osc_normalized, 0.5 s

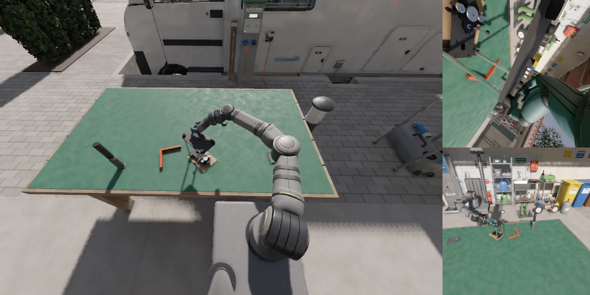R 555 323 210, 50 76 -42, -86 50 -11, 0, tips 15 34 91, 16 44 92, 6 37 59. Base. Head 1 55. Camera 12 160 792, 57 1 -82, 2 -100 0

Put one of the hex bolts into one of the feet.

[0.002, -0.014, 0.002, 0.134, 0.011, 0.001, 1.00, 0.000, 0.000, 0.000, 0.000, 0.000, 0.000, 0.000, 0.000, 0.000, 0.000, 0.000, 0.000, 0.000, 0.000]
